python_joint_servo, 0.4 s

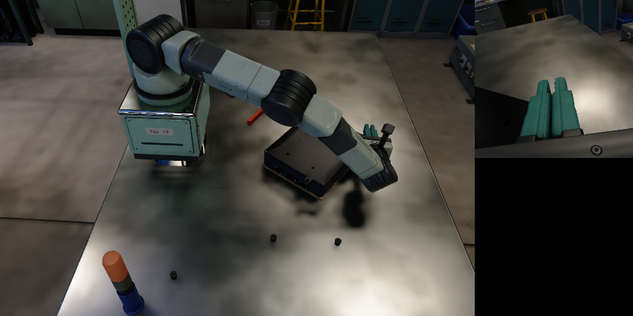R joints 28 91 25 51 51 79 45, 603 5 98, 11 98 -15, 99 -11 0, 6. Camera 266 -872 831, -5 70 -71, 100 7 -1
arm.servo_j([0.494, 1.582, 0.432, 0.892, 0.892, 1.387, 0.785])
arm.gripper.move(0.006)

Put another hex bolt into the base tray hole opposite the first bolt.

arm.servo_j([0.488, 1.595, 0.428, 0.873, 0.889, 1.386, 0.786])
arm.gripper.move(0.004)
